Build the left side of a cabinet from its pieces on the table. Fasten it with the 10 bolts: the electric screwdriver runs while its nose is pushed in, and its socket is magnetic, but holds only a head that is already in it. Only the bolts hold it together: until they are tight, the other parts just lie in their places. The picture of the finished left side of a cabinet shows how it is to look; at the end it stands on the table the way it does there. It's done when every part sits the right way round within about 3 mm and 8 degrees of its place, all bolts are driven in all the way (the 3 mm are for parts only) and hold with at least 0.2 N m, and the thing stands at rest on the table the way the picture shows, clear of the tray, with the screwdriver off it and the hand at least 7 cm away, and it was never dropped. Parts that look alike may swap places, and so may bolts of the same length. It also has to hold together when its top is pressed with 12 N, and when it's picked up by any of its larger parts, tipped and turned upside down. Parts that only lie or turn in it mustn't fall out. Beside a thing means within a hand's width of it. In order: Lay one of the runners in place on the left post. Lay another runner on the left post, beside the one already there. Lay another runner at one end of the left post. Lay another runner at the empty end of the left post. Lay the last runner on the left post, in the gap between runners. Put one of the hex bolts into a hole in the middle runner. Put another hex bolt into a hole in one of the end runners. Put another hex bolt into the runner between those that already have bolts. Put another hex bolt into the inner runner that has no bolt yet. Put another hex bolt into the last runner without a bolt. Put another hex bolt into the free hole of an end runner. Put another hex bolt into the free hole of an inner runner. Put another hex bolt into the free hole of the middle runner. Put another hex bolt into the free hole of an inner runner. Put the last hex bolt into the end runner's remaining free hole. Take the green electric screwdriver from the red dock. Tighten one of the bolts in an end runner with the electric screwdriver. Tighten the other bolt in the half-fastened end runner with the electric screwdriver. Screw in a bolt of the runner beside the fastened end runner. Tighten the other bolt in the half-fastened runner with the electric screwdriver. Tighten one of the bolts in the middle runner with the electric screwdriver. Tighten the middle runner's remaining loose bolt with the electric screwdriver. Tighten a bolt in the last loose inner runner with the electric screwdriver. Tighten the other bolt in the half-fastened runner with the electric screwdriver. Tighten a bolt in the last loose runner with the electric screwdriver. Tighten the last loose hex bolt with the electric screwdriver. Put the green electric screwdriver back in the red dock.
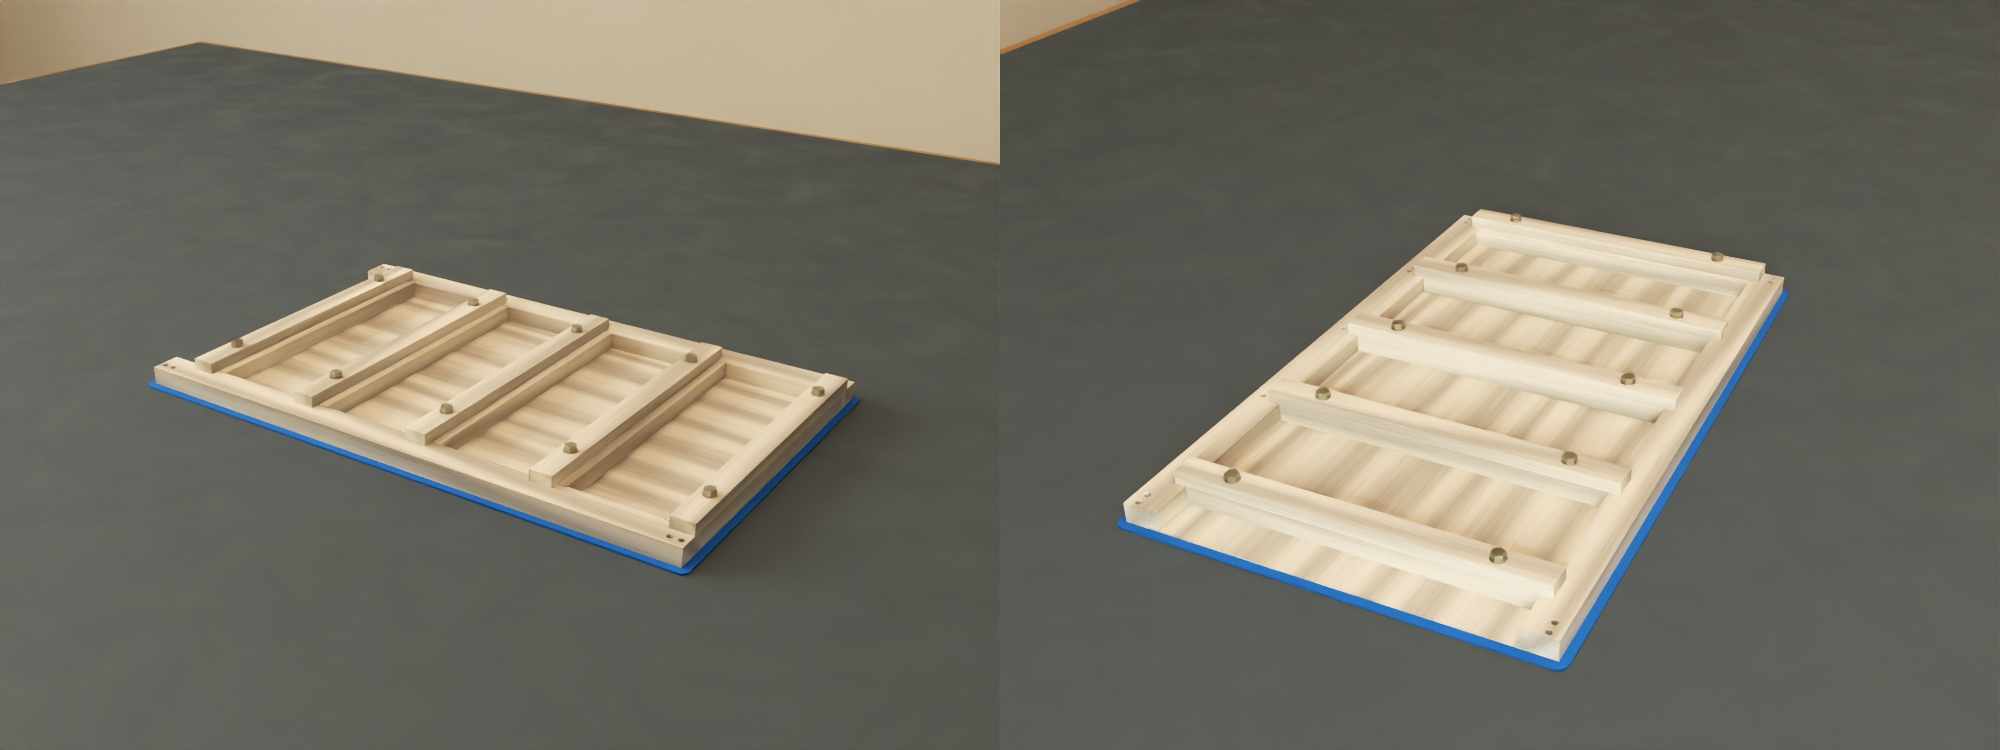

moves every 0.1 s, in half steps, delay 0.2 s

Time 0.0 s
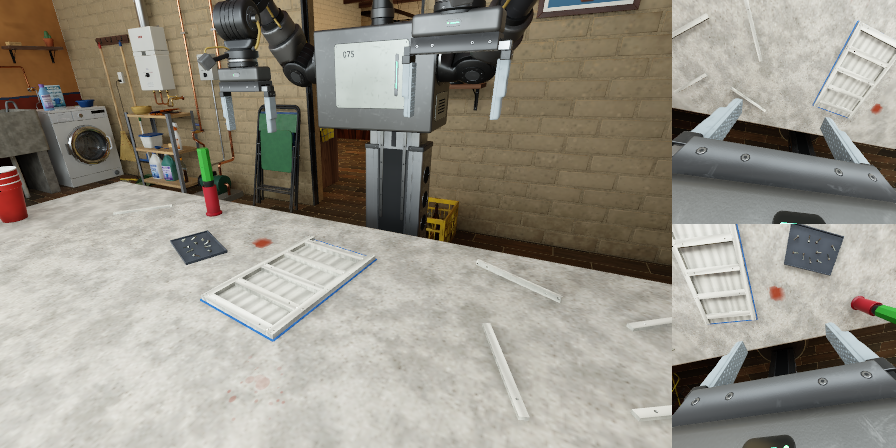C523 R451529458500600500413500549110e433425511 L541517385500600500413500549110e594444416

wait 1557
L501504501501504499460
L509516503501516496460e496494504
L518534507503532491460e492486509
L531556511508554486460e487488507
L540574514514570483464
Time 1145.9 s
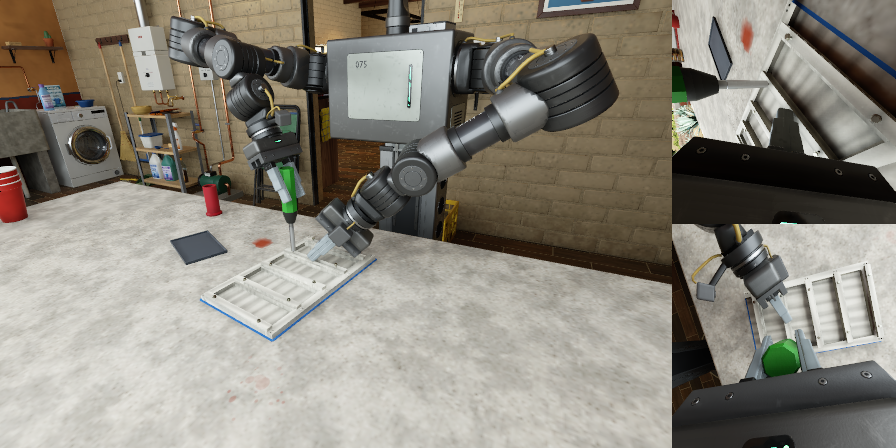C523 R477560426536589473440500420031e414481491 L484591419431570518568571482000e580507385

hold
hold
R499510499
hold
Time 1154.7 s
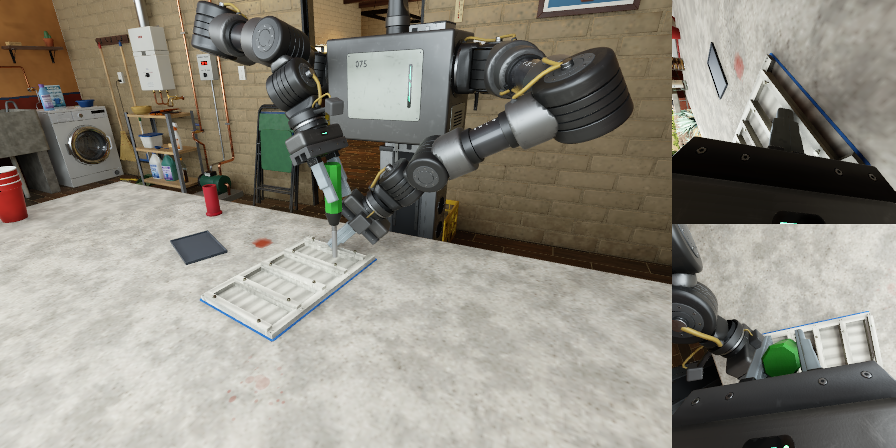C523 R501554408536589473440500420031e436478473 L494591432431570518568571482000e586511384

hold
hold
hold
hold
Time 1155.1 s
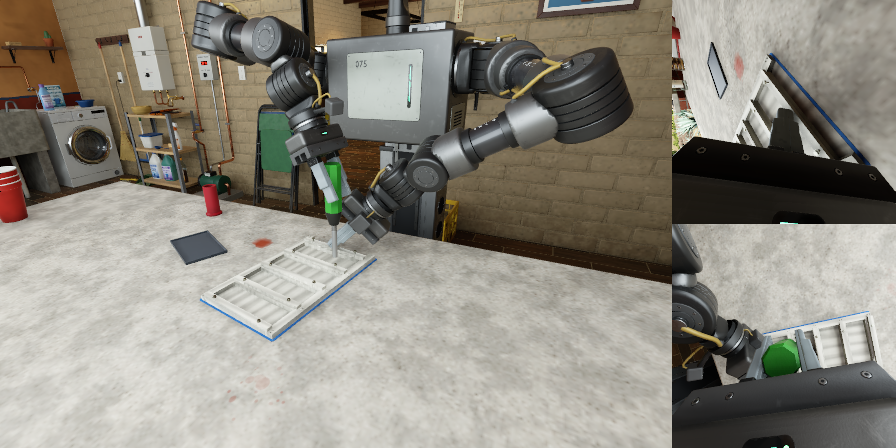C523 R501554408536589473440500420031e436478473 L494591432431570518568571482000e586511384

hold
hold
hold
hold
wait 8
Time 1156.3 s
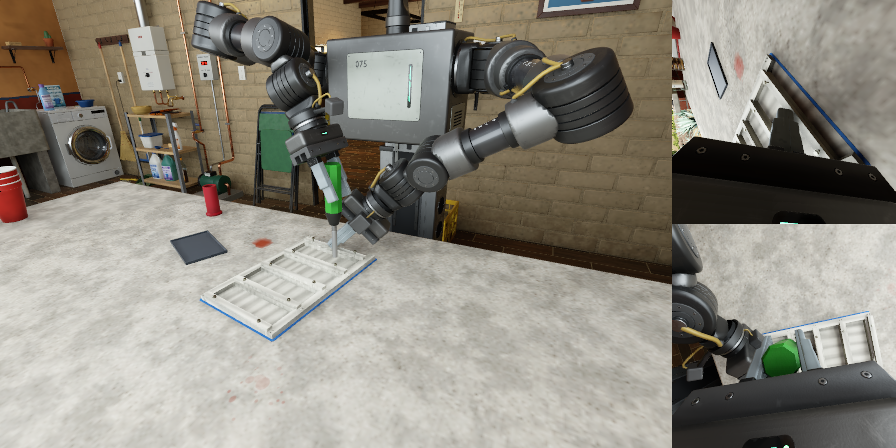C523 R501554408536589473440500420031e436478473 L494591432431570518568571482000e586511384

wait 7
R499504499
R496512499
R496518499
R497516500
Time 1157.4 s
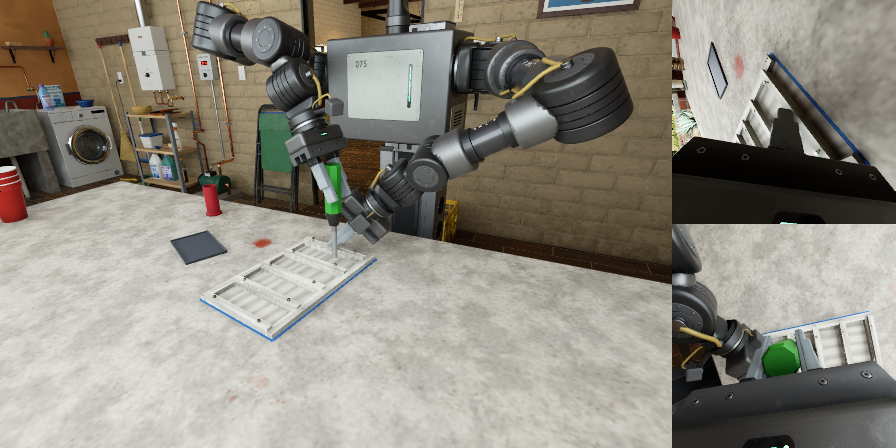C523 R501555408536589473440500420031e436478473 L494591432431570518568571482000e586511384

R500512500
R500508500
hold
R500500500
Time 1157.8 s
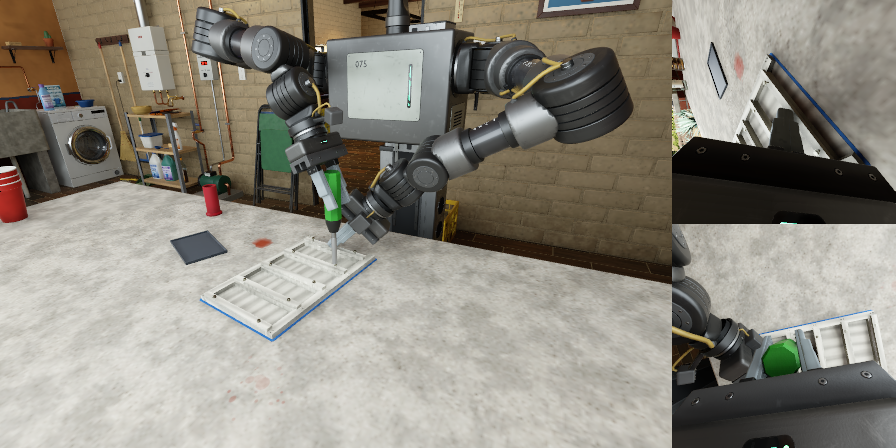C523 R501558408536589473440500420031e436480472 L494591432431570518568571482000e586511384

R500500500
hold
R500498500
R500498500
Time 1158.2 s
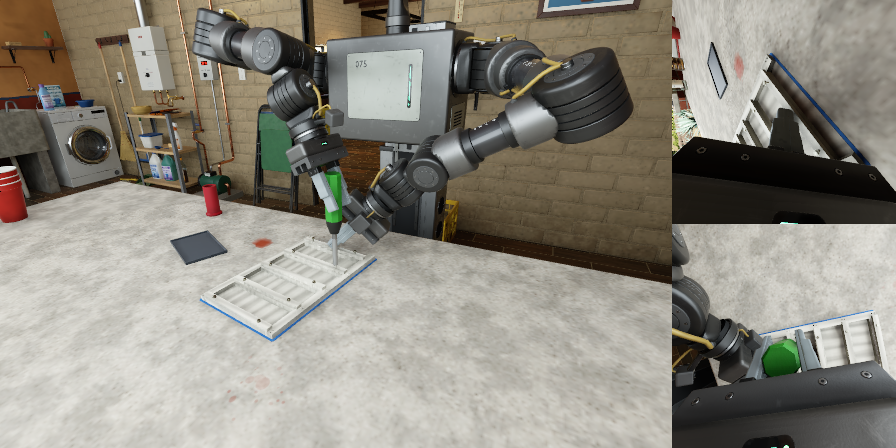C523 R501559408536589473440500420031e436481472 L494591432431570518568571482000e586511384

R500502500
R500506500
R499508499
R499512499
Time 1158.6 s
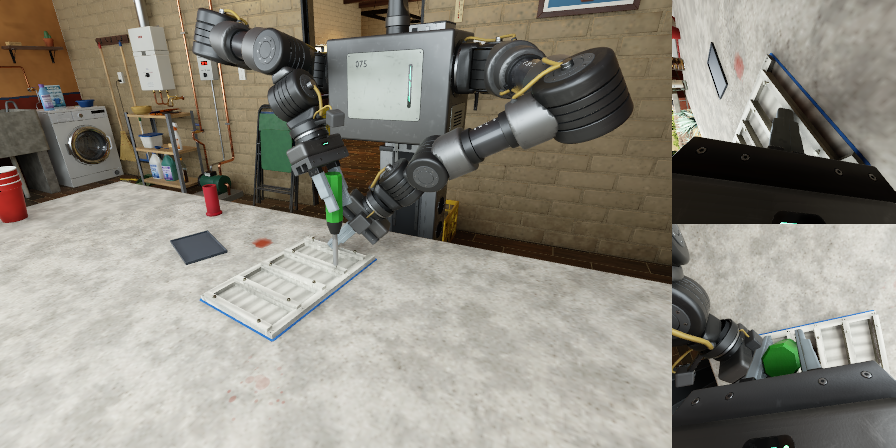C523 R501559408536589473440500420031e436481472 L494591432431570518568571482000e586511384

R499512499
R499510499
hold
R497510500
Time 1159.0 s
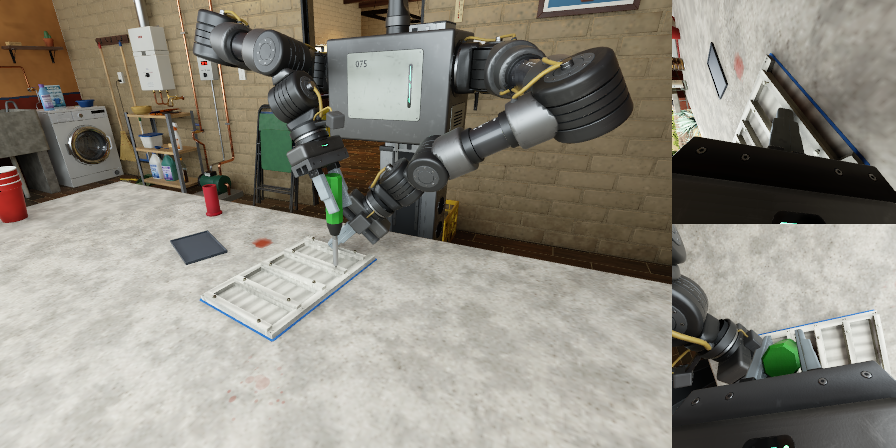C523 R501559408536590473440500420031e436482472 L494591432431570518568571482000e586511384

hold
hold
R499510499
hold
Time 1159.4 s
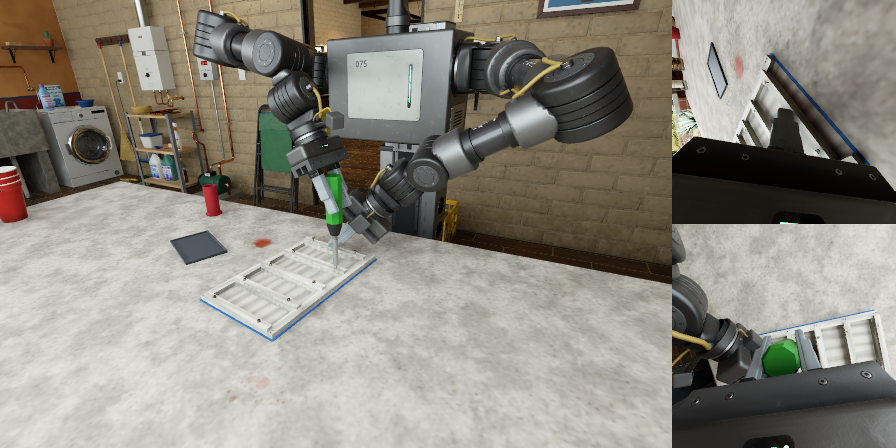C523 R501560408536589473440500420031e436482472 L494591432431570518568571482000e586511384

hold
hold
hold
hold
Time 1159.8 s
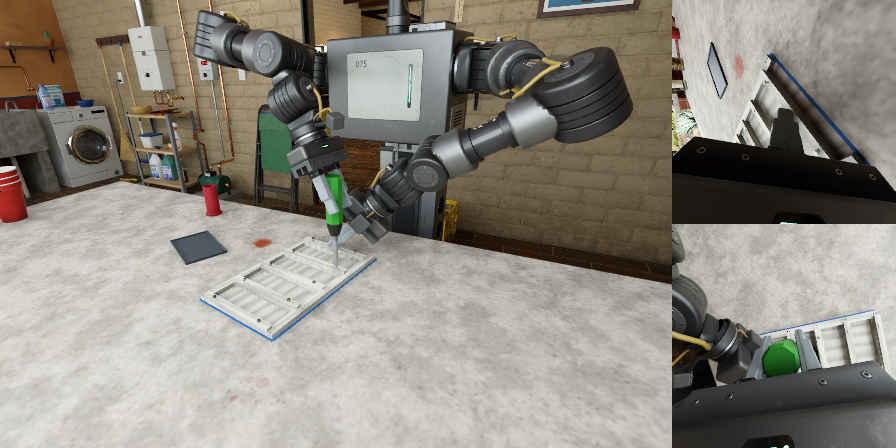C523 R501560408536589473440500420031e436482472 L494591432431570518568571482000e586511384

hold
R500510500
hold
hold
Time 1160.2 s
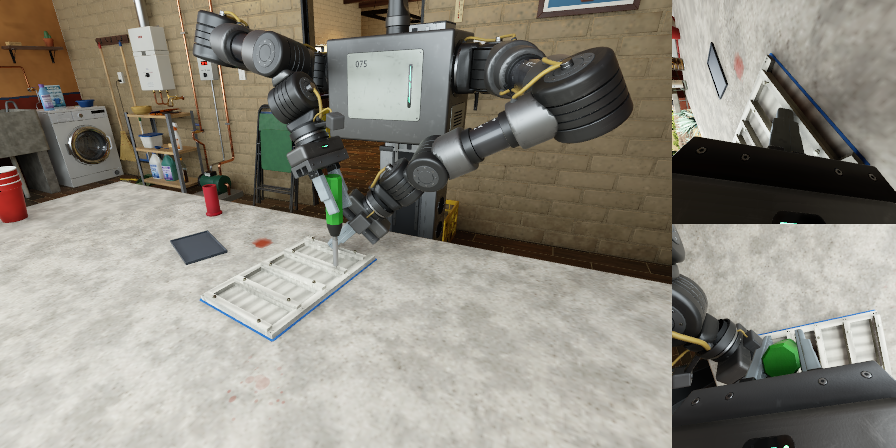C523 R501560408536589473440500420031e436482472 L494591432431570518568571482000e586511384

hold
hold
hold
hold
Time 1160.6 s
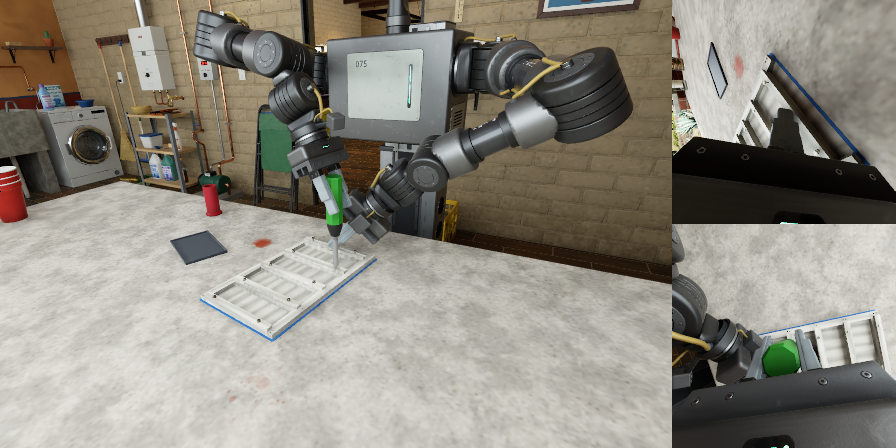C523 R501560408536589473440500420031e436482471 L494591432431570518568571482000e586511384

hold
R497510500
hold
hold
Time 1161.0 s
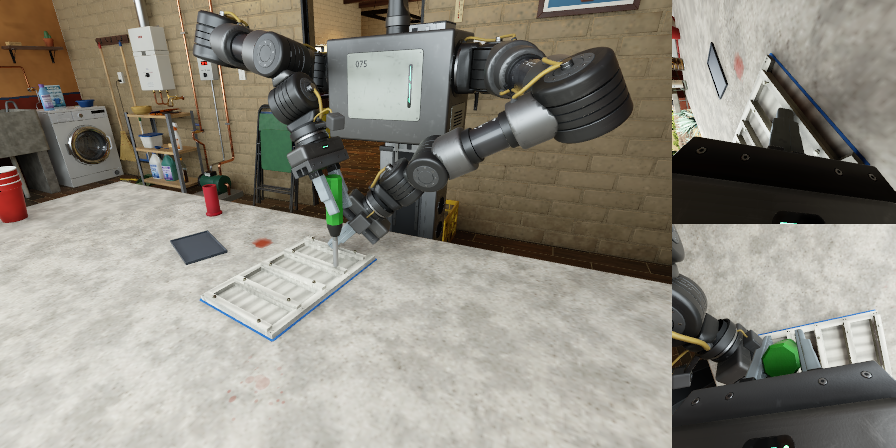C523 R501560408536589473440500420031e436482471 L494591432431570518568571482000e586511384

R500510500
R500510500
hold
hold
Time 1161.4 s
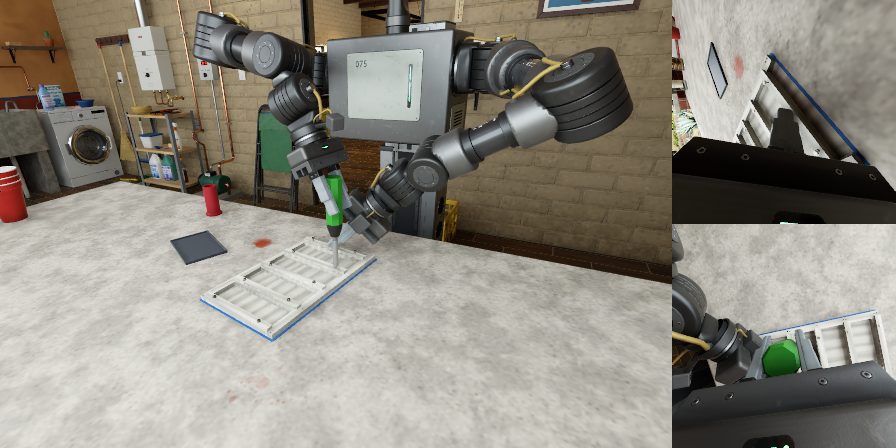C523 R501560408536589473440500420031e436482472 L494591432431570518568571482000e586511384

R497510500
hold
hold
hold
